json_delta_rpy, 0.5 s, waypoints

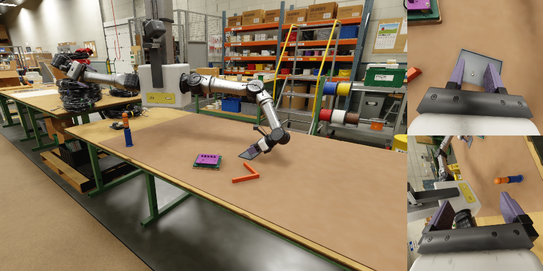R 365 -280 425, -20 84 -50, 44 -38 -82, 92. L 267 620 43, -20 -79 -58, -97 24 0, 41. Base. Camera 1393 707 537, -89 -29 -35, -30 96 -2

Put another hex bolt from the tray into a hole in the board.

{"right": {"position": {"x": 0.0, "y": 0.2, "z": 0.1}}, "left": {"position": {"x": 0.7, "y": -1.1, "z": -7.4}, "rotation": {"roll": -0.5, "pitch": -0.1, "yaw": -4.3}, "grip": 0.40}}
